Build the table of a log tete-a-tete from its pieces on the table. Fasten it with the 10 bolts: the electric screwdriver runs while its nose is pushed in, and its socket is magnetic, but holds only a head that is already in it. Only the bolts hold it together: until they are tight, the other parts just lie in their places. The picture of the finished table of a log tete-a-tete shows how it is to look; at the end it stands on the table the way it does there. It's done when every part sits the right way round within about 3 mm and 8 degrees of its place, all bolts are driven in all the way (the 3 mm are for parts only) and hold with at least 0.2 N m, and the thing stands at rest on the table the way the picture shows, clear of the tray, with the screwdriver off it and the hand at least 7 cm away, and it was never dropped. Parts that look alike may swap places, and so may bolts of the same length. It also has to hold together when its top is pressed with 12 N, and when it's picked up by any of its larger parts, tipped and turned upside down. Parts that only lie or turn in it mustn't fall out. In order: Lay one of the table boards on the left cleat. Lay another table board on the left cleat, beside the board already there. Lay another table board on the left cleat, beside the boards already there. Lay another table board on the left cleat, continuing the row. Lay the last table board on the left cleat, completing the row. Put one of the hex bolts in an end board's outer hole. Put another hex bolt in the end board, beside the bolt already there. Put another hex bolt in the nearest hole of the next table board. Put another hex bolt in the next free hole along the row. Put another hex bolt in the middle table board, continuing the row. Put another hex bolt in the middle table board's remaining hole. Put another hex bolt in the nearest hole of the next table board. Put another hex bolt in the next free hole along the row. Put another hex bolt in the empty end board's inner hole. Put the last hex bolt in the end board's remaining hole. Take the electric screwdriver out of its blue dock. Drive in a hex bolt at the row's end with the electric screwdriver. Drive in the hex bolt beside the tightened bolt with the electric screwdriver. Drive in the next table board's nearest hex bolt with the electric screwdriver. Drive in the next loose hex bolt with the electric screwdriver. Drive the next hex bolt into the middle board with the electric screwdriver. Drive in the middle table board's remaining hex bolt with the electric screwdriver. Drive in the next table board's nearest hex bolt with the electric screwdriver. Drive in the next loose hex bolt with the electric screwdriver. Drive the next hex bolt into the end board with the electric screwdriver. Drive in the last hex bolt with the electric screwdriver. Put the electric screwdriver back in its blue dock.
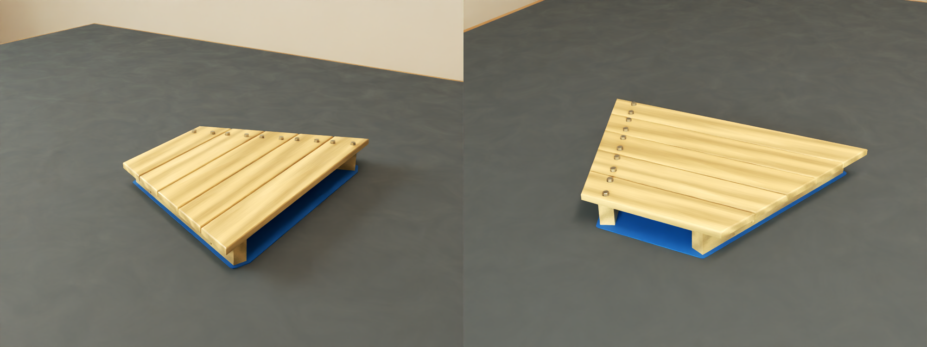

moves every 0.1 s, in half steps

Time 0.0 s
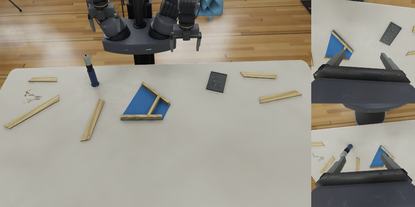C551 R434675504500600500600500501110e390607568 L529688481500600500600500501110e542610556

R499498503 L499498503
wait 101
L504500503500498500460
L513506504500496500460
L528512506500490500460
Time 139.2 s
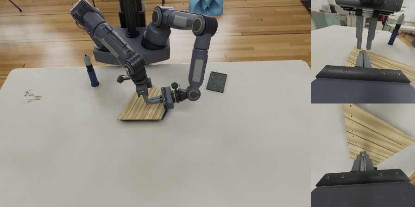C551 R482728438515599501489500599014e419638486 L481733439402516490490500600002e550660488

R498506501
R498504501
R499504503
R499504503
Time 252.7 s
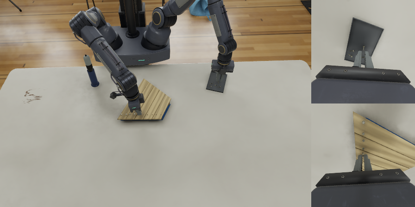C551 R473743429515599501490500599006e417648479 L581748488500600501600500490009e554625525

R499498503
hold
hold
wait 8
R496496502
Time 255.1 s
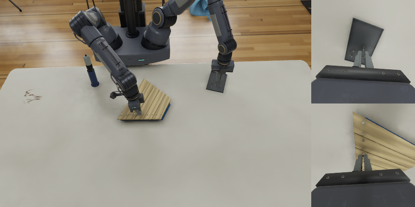C551 R473743429515599501490500599006e417648479 L581747488500600501600500490009e554625525

hold
hold
hold
hold
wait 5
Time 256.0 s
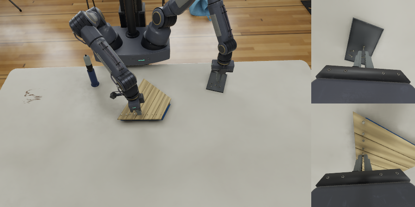C551 R473743429515599501490500599006e417648479 L581747488500600501600500490009e554625525

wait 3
R497498504
R496496502
R496496502
hold
R499500503
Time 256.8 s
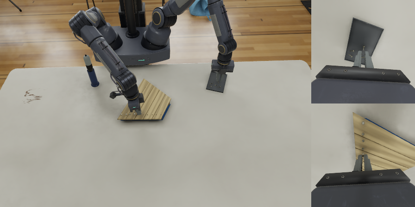C551 R473743429515599501489500599006e416648479 L581747488500600501600500490009e554625525

R497502504
R497504504
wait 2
R496504502
R498506501
R498508501
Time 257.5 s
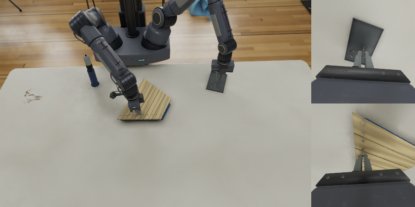C551 R473743429515599501490500599006e416648479 L581747488500600501600500490009e554625525

R498498501
hold
hold
hold
hold
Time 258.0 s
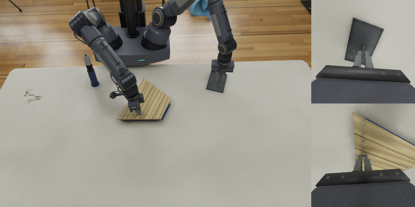C551 R473743429515599501490500599006e416648479 L581747488500600501600500490009e554625525

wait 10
R496498502
R496496502
R496494500
R498496501
R498500501
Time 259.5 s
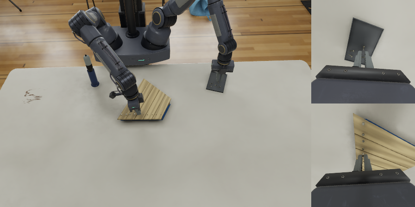C551 R472743429515599501490500599006e416648479 L581747488500600501600500490009e554625525

R499502503
R498502501
R498502501
R498502501
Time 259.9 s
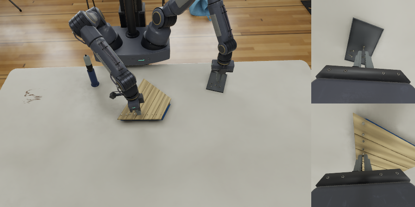C551 R473743429515599501489500599006e416648479 L581747488500600501600500490009e554625525

R497502504
R497504504
R497506504
R499508503
R498498501500500500500
hold
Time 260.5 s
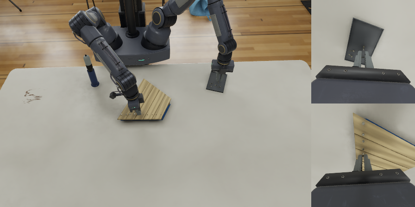C551 R473743429515599501490500599006e416648479 L581747488500600501600500490009e554625525

hold
hold
hold
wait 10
R497498504
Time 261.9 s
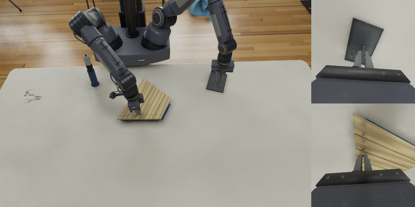C551 R473743429515599501490501599006e416648479 L581747488500600501600500490009e554625525

R497496504
R496496502
hold
R498500501
R499502503
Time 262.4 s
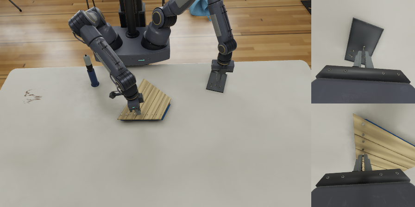C551 R472743429515599501490501599006e416648479 L581747488500600501600500490009e554625525

R499502503
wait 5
R499502503
hold
hold
R499500503
hold
R500500500
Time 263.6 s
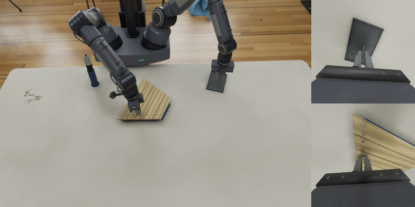C551 R473743429515599501490501599006e416648479 L581747488500600501600500490009e554625525

hold
R498500501
R495500503
hold
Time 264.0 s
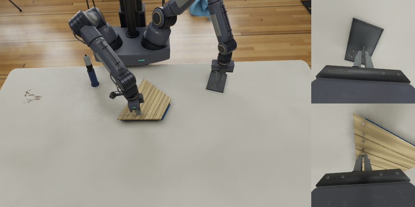C551 R473743429516599501489501599006e416648479 L581747488500600501600500490009e554625525

R493500504
R494502505
R496502506
R500500504
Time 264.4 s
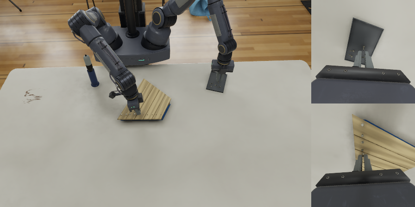C551 R472743430515599501490501599006e416647479 L581747488500600501600500490009e554625525

R504500503
R505500502
R504502500
R504500498
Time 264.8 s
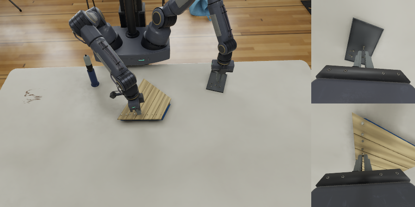C551 R473743429515599501490500599006e416648479 L581747488500600501600500490009e554625525

hold
R499500498
R499500498
R496500497
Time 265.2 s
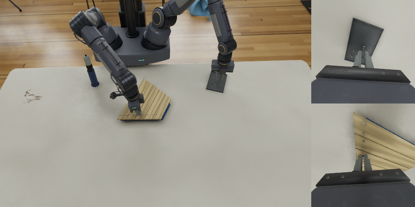C551 R473744429515599501490500599006e417649479 L581747488500600501600500490009e554625525

R498498501
R499498503
R499500503
hold
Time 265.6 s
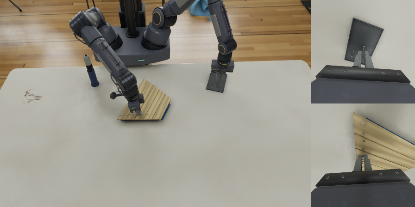C551 R473744429515599501490501599006e417649479 L581747488500600501600500490009e554625525

R498502501
R498502501
R498502501
R497502504
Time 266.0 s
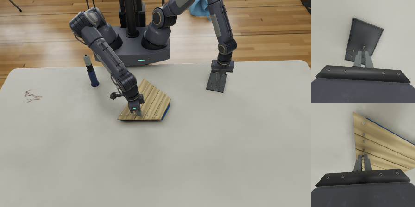C551 R473744429515599501490501599006e417649479 L581747488500600501600500490009e554625525

hold
R498500501
R498502501
hold
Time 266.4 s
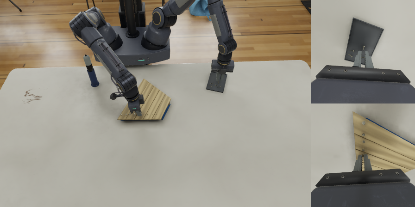C551 R473745429515599501490501599006e417649479 L581747488500600501600500490009e554625525

R499502503
hold
R498502501
hold
R498504501
hold
R499502503
hold
R499500503
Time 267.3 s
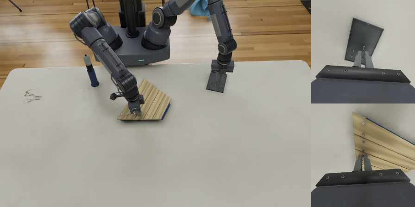C551 R473745429515599501490501599006e417649479 L581747488500600501600500490009e554625525

R499500503502500499500
hold
R498498501498500501500
hold
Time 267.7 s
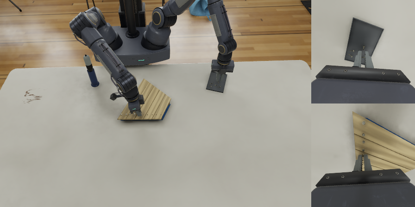C551 R473745429515599502490500599006e417649479 L581747488500600501600500490009e554625525

hold
hold
hold
hold
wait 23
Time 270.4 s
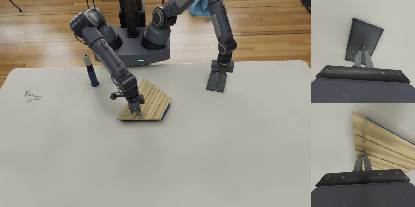C551 R473745429515599501490501599006e417649479 L581747488500600501600500490009e554625525

hold
hold
hold
hold
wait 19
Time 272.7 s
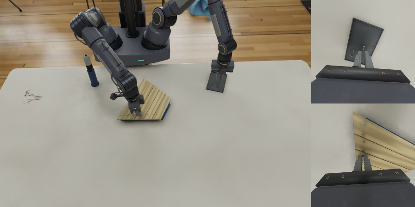C551 R473745429515599501490501599006e417649479 L581747488500600501600500490009e554625525

L498502501
L498504501
L499506503
L499508503
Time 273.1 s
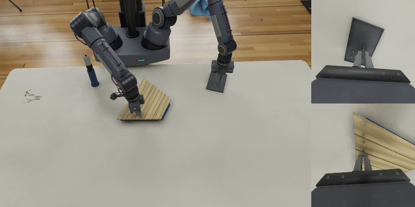C551 R473745429515599501490501599006e417649479 L581749488500600501600500490009e554625524

L497508504
L496508502
L499508503
L499508503
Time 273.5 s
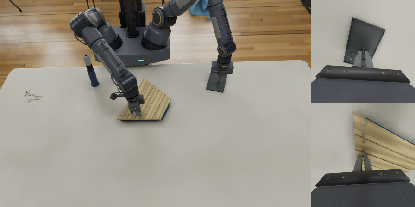C551 R473745429515599501490501599006e417649479 L581751488500600501600500490009e555627523

L500506500
L498506501
L498506501
L499506503
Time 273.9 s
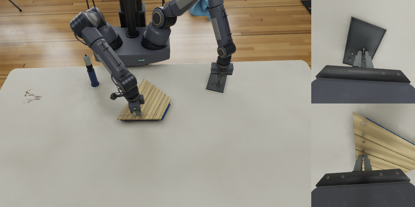C551 R473745429515599501490501599006e417649479 L581753488500600501600500490009e556628522

L499504503
L499504503
hold
L498502501
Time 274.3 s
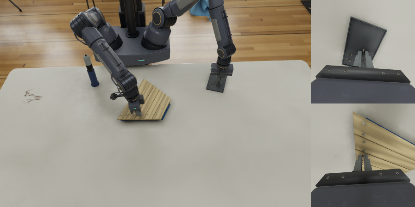C551 R473745429515599501490501599006e417649479 L581754488500600501600500490009e557629522

L498502501
L499502503
L499502503
L498498501
L499498503
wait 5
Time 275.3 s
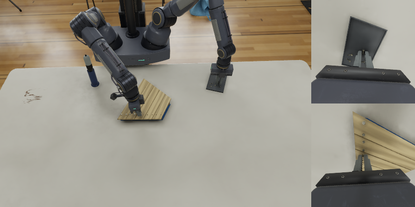C551 R473745429515599501490501599006e417649479 L581754488500600501600500490009e557629522

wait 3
R498498501500500500515 L498498501500500500491
R498498501500500500504
L498500501
hold
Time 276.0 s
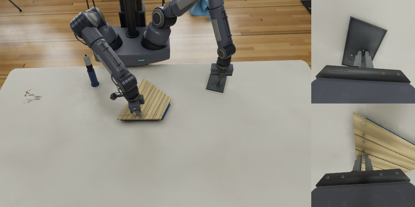C551 R473745429515599501490501599010e417649479 L581754488500600501600500491003e557629522

hold
hold
hold
hold
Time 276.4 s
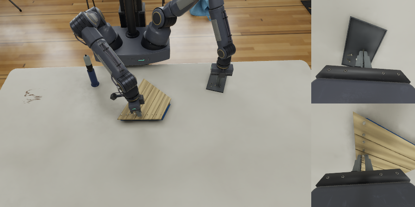C551 R473745429515599501490501599010e417649479 L581754488500600501600500490002e557629522

hold
hold
L498496501
R497496504 L498488501
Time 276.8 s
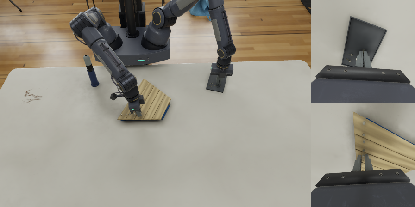C551 R473745429515599501490501599010e417649479 L581754488500600501600500490002e557629522

R497490504 L496476502
R497480504 L494458501498498501500
R500470504500500500504 L484450495498492505500
R502456508 L467450483500482513500
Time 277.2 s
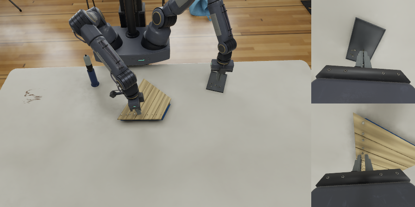C551 R473741429515599501490501599010e417647480 L579746487497600500600503495002e554625526

R509446513 L444460470501472524500
R521442523 L422476456502458535500
R527446531 L404488447504448543500
R531458536 L396492445508446547500
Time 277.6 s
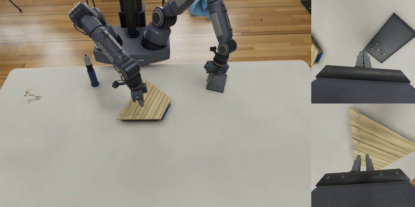C551 R478729434515599501490501599014e417641484 L562741478471596498592528527002e553625525

R529468535 L391490443514446549500
R520478526 L391488443519448551500
R510486515 L395486443521450550500
L395486443526450552500
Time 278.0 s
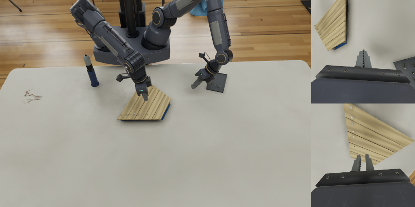C551 R482725438515599501490501599014e419637487 L539739466440580495560549563002e555630517

L399488441531454552500
L401488442535460552500
L401484445537462551500
L401484445539466552500
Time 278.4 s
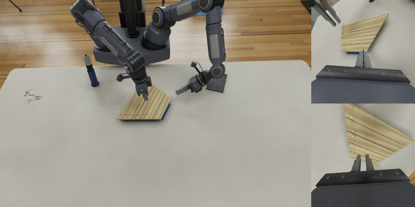C551 R482725438515599501490501599014e419637487 L517736454417555492519542589002e557640507

L400484443544470552500
L402486444547476553500
L407488448542480548500
L409492456536486540500
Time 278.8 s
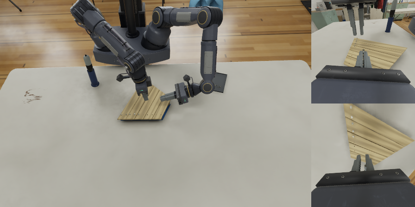C551 R482725438515599501490501599014e419637487 L499734443404528491495515599002e556654496

L414496467526492529500
L427500479515496517500
L443502489508496507500
L462502497
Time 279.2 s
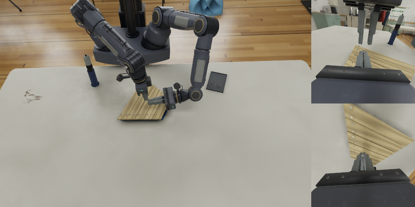C551 R482725438515599501490501599014e419637487 L483734438402515490490500599002e552661489

R499498503 L478498500
L491498500
hold
hold
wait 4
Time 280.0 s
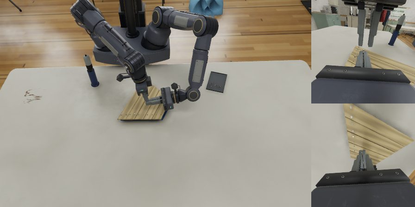C551 R482725438515599501490501599014e420637487 L481734438402515489489500599002e551661489

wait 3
R496506502
R496514500
R497518499
R497518499
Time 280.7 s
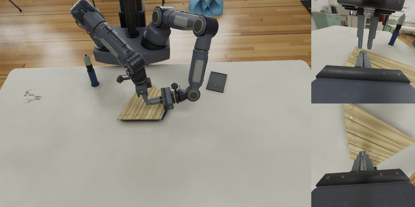C551 R482728438515599501490501599014e420638486 L481734438402515489489500599002e551661489

R497514499
R500508500
R500502500
hold
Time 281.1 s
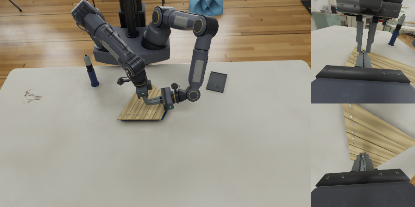C551 R482730438515599501490501599014e420640485 L481734438402515489489500599002e551661489

R498498501499500498486
hold
R497498504500500500500
hold
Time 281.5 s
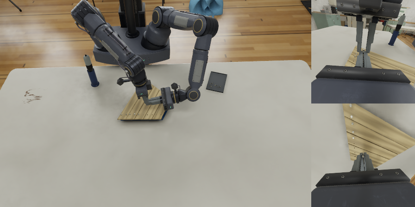C551 R482730438515599501490501599013e420639485 L481734438402515489489500599002e551661489

hold
R498498501
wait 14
L499500503500500500515
L499500503500500500508
